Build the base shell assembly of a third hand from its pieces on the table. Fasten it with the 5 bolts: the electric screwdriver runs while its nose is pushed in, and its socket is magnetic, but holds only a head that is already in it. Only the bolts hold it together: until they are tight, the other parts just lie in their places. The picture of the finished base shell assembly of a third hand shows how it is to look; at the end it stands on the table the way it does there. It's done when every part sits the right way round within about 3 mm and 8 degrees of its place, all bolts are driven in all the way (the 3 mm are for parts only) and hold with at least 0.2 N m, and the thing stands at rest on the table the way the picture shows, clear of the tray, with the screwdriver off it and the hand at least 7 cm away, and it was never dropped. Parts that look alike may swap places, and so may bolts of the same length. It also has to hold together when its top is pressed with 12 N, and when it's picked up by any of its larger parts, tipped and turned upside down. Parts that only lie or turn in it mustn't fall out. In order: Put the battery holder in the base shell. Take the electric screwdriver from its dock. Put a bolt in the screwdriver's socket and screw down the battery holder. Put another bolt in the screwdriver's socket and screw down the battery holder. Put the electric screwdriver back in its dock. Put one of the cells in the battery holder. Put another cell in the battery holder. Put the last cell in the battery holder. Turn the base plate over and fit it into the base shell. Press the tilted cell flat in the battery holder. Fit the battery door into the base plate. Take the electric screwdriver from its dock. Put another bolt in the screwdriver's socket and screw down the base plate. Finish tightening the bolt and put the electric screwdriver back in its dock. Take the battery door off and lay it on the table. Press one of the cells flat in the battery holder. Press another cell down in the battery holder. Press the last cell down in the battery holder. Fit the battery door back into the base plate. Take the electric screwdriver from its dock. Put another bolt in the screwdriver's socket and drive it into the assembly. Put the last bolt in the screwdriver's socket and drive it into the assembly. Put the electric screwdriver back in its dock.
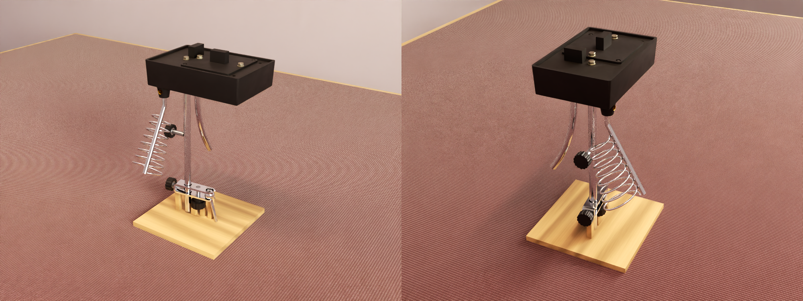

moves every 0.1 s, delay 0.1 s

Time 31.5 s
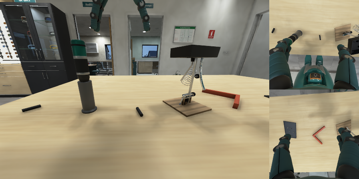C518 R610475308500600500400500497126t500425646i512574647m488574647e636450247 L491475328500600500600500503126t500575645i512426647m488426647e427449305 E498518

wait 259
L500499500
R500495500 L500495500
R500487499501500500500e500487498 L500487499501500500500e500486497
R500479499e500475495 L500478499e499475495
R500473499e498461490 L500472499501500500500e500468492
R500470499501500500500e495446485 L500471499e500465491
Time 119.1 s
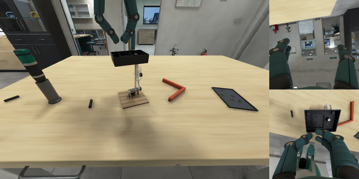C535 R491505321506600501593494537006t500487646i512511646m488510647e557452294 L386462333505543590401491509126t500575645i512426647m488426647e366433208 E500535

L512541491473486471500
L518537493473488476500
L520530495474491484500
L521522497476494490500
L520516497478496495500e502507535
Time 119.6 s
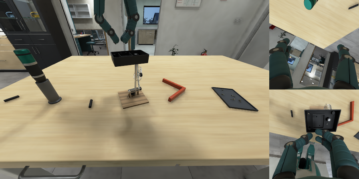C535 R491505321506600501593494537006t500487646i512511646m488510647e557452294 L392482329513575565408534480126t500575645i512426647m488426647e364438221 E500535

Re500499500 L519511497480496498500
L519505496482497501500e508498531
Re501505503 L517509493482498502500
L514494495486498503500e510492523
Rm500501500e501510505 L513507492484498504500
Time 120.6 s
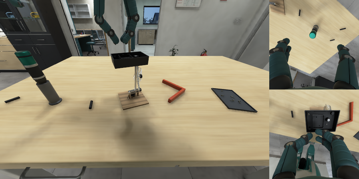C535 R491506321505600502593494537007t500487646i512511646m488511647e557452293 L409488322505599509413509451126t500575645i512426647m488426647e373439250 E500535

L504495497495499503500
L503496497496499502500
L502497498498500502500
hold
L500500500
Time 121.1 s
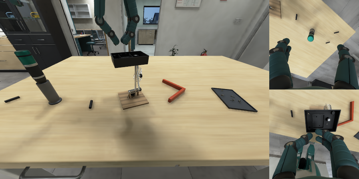C535 R491506321506600501593494537007t500487646i512511646m488511647e557452294 L411485320500600500414500449126t500575645i512426647m488426647e376436254 E500535

hold
hold
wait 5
R501499500 L500502500t500496500i500504500m500504500
R508494499 L500510504t500488500i500512500m500512500
R517490498 L500519509t500488500i500512500m500512500
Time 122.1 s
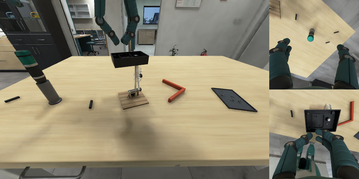C535 R491506321506600501593494537007t500487646i512511646m488511647e557452294 L411486320500600501414500450126t500573646i512429647m488429647e376436254 E500535

R531493496500500501500 L500529514499500500500t500490500i500511500m500511500
R543498494 L500535516t500493500i500511500m500511500
R548500494499500501500 L501532513t500494500i500511500m500511500e503508510
R548500494e547501491 L501523507t500494500i500511500m500511500
R549501493499500500500 L500512502t500494500i500511500m500511500
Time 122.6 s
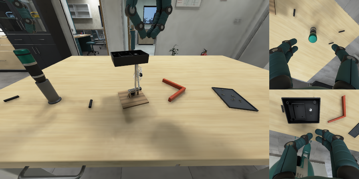C535 R511503319504600501593496537007t500487646i512511646m488511647e576450292 L411501327500600499414499450094t500558646i512447647m488447647e378439260 E500535

R549495493500500501500 Lt500493500i500511500m500511500
R550506491 Lt500492500i500511500m500511500
R549503493499500501500 Lt500491500i500512500m500512500
R548501494 L500499501t500491500i500505500m500505500
R548501493 Lt500491500i500505500m500505500
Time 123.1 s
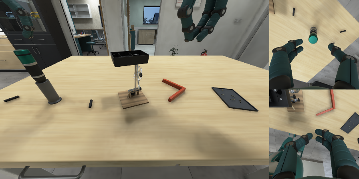C535 R539503314502600500593498537007t500487646i512511646m488511647e602452282 L411503327500600500414500450067t500547646i512463647m488463647e378440260 E500535

R548500492499500501500e536495470 Lt500492500i500503500m500503500
R546499493 Lt500499500i500501500m500501500
R538499496 Lt500493499i500508499m500508499
R528499497 Lt500484497i500514497m500514497
R515501498 Lt500477495i500518496m500518496
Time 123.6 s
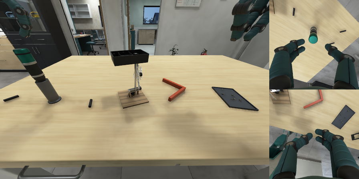C535 R561502311500600500593500537007t500487646i512511646m488511647e620449266 L411502327500600500414500450056t500539646i512467647m488467647e378440260 E500535

Lt500500501i500496500m500496500
Lt500508502i500490502m500490502
hold
hold
hold
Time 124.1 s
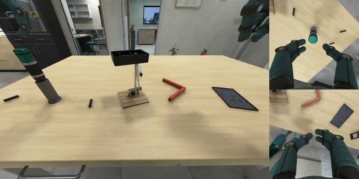C535 R564503311501600500593499537007t500487646i512511646m488511647e622449264 L411502327500600500414500450046t500533646i512469646m488469646e378440260 E500535

hold
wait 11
L501507499
L503517499501500499500
L503525500
L501529500
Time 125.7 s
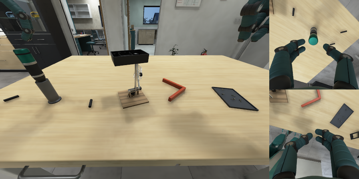C535 R564503311501600500593499537007t500487646i512511646m488511647e622449264 L412506327500600500414500450049t500534646i512468647m488468647e378441260 E500535

L500531500
L500532500
L501532500
L501531500
L500528500
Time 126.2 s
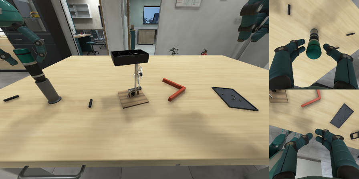C535 R564503311501600500593499537007t500487646i512511646m488511647e622449264 L412523327501600500414501450049t500534646i512468647m488468647e377447262 E500535

L500525500
L500516500
L500506500
hold
hold
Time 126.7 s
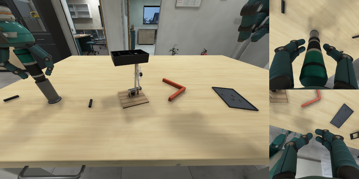C535 R564503311501600500593499537007t500487646i512511646m488511647e622449264 L412533327501600500414501450049t500534646i512468647m488468647e378452264 E500535

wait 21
L499502500
L498505500
L498507499
L499506500
L500505500
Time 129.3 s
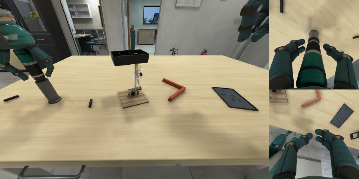C535 R564503311501600500593499537007t500487646i512511646m488511647e622449264 L412535327501600501414501450049t500534646i512468647m488468647e378453264 E500535

L500504500
L499504499
hold
hold
Lt500495500i500505500m500505500
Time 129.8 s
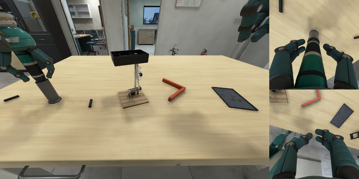C535 R564503311501600500593499537007t500487646i512511646m488511647e622449264 L411536327501600501414501450049t500534646i512468647m488468647e378453264 E500535

hold
Lt500495500i500505500m500505500
Lt500494500i500505500m500505500
Lt500494498i500504499m500504499
Lt500486496i500510498m500511498
Lt500481493i500515496m500515496
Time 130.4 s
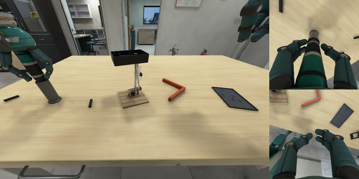C535 R564503311501600499593499537007t500487646i512511646m488511647e622449264 L411536327501600501414501450035t500526645i512474647m488474647e378453264 E500535

Lt500486496i500512497m500511497
L500503500t500482493i500515495m500514495
Lt500477489i500519493m500518493
hold
Lt500475489i500521493m500520493
hold
hold
Li500521492m500519493
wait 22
L499495500
L499483500e500490497
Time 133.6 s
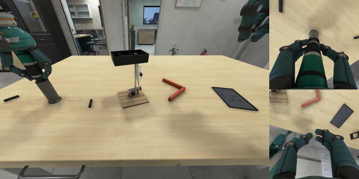C535 R564503311501600500593499537007t500487646i512511646m488511647e622449264 L411536327501600501414501450024t500520644i512479646m488480646e378453264 E500535

L500470500
L501463500
L501464499
L500462500
L499460500
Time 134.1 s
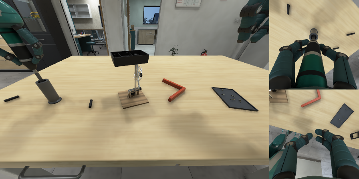C535 R564503311501600500593499537007t500487646i512511646m488511647e622450264 L411520327501600501414501450024t500520644i512479646m488480646e377448262 E500535

L500458500
L500454500e503483496
L500450500
L500450500
L500454499499500501500
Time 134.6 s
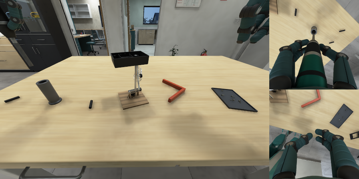C535 R564504311501600500593499537007t500487646i512511646m488511647e621450263 L411496326501600501414501450024t500520644i512479646m488480646e378440259 E500535

L500459500
L501468500
L501482500
L500493501
hold
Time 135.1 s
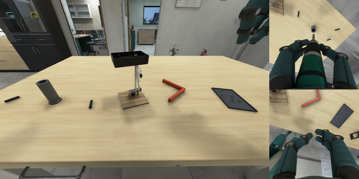C535 R564504311501600500593499537007t500487646i512511646m488511647e621450263 L411479326500600500414500450023t500520644i512479646m488480646e380435259 E500535

hold
hold
hold
hold
R500500500
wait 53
Lt500476489
hold
hold
hold
hold
hold
hold
hold
hold
hold
hold
hold
hold
hold
hold
hold
hold
hold
hold
hold
hold
hold
hold
hold
Li500522491
hold
hold
hold
hold
B501499500
B508493500
B517485500
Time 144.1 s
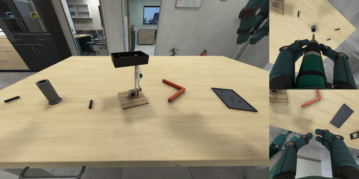C535 R564504311501600500593499537007t500487646i512511646m488511647e621450263 L411480326500600500414500450023t500520644i512479646m488480646e380435260 E500535

B525478500
B529475500
L502499501 B527478500
B519484500
hold
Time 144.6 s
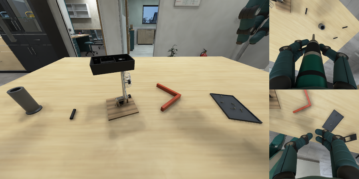C535 R564504311501600499593500537007t500487646i512511646m488511647e621450263 L411480326500600500414500450023t500520644i512479646m488480646e380435259 E500535

hold
hold
hold
hold
hold
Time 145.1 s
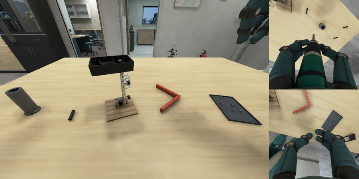C535 R564504311501600500593499537007t500487646i512511646m488511647e622450264 L411480326500600501414500449023t500520644i512479646m488480646e381435260 E500535

hold
hold
hold
hold
hold
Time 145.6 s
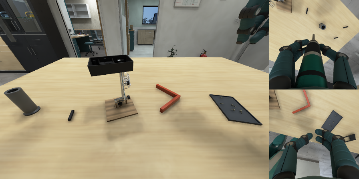C535 R564504311501600500593499537007t500487646i512511646m488511647e621450263 L411480326500600500414500450023t500520644i512479646m488480646e380435260 E500535

hold
Rt500496502i500504502m500504502
Rt500480505i500520505m500520505
Rt500462505i500541505m500538504
Rt500447499i500547501m500553499
Rt500458496i500545495m500542496
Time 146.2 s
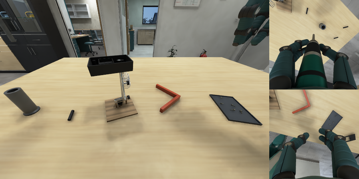C535 R564504311501600499593499537041t500470651i512528651m488528651e621450263 L411480326500600500414500450023t500520644i512479646m488480646e380435260 E500535

Rt500474495i500529494m500530495
Rt500486496i500516496
hold
hold
Rt500499500
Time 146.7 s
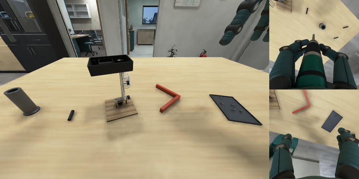C535 R564504311501600499593499537126t500425646i512573647m488574647e621450263 L411480326500600500414500450023t500520644i512479646m488480646e380435260 E500535

Rt500501500
Rt500501500
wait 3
R502503500500499500500t500506500i500494500m500494500 L503498500
R508512501500496499500t500512500i500488500m500488500 L513497499
R516522503500493498500t500512500i500489500 L526495498
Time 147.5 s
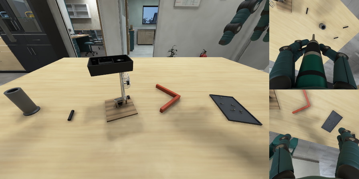C535 R565504311501600500593499537126t500426646i512573647m488573647e622450263 L411479326500600500414500449023t500520644i512479646m488480646e380435260 E500535

R524532504500490498500t500510499i500490499m500490499 L537493498
R528539504500488498500t500507499i500489499m500490499 L543491497
R529542505500487497500t500505500i500489500m500489500 L546491496
R529542506501487497500t500505500i500488500m500489500 L546490496e521490516
R529542506501487497500t500506500i500487497m500488499 L546490496
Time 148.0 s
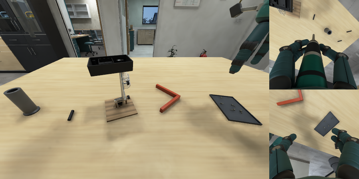C535 R577522313505600499584496554096t500442645i512554646m488555647e625457259 L431476325500600501414500450023t500520644i512479646m488480646e387433266 E500535

R530541507500487497500t500508500i500488493m500489495 L547490496
R530542506500487497500t500508500i500487487m500488490 L547491496
R528541505501488497500t500509499i500488487m500487485 L547491496e528490516
R524540504501489497500t500509496i500489491m500489489e501512499 L547491496
R518538504500492498500t500509492i500490496m500489493 L548492496499500500500
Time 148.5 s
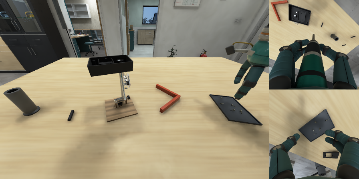C535 R593545316511599502568492573066t500452645i512534635m488536637e628465257 L457471323500600501414500450023t500520644i512479646m488480646e401427275 E500535

R510528504501496499500t500510489i500491499m500490498 L549487497
R503528497t500512487i500487499m500489499 L547496497
R500512500501499500500t500510491i500487499m500488499 L547491496
Rt500508496i500489500m500488500 L547489495
Rt500506499i500495500m500495500 L547492496
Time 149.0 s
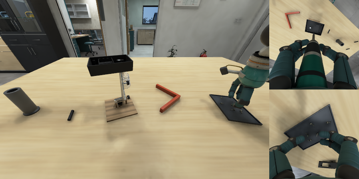C535 R598560317512599502561491579033t500469630i512518631m488520631e627471258 L483467321499600499414499450023t500520644i512479646m488480646e421424283 E500535

Rt500505500i500497500m500495500 L546493497
R500501500t500509500 L545492497e542494500
Rt500511500m500499500 L542492497
Rt500506498i500495498m500496498 L534493497
Rt500510494i500491495m500491495 L523496498
